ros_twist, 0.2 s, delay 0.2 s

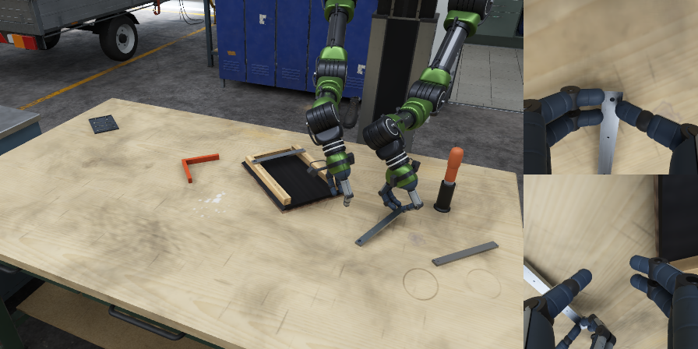R 743 -6 62, -16 15 -98, -77 -63 3, 41, tips 0 -30 145, 12 29 146, -12 29 147. L 702 156 30, -5 12 -99, 47 88 9, 10, tips 0 13 129, 12 -14 131, -12 -14 130. Base. Camera 1758 188 764, -78 -34 -53, -40 92 0

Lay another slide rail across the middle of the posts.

right_twist: {linear: {x: 0.000, y: 0.000, z: 0.000}, angular: {x: 0.00, y: 0.00, z: 0.00}}
right_gripper: {position: 0.042}
right_thumb: {thumb_x: 0.000, thumb_y: 0.000, thumb_z: 0.000}
right_index: {index_x: 0.000, index_y: 0.000, index_z: 0.000}
right_middle: {middle_x: 0.000, middle_y: 0.000, middle_z: 0.000}
left_twist: {linear: {x: -0.031, y: -0.094, z: 0.003}, angular: {x: 0.01, y: 0.02, z: -0.46}}
left_gripper: {position: 0.000}
left_thumb: {thumb_x: 0.000, thumb_y: 0.000, thumb_z: 0.000}
left_index: {index_x: 0.000, index_y: 0.000, index_z: 0.000}
left_middle: {middle_x: 0.000, middle_y: 0.000, middle_z: 0.000}
cmd_vel: {linear: {x: 0.000, y: 0.000}, angular: {z: 0.00}}
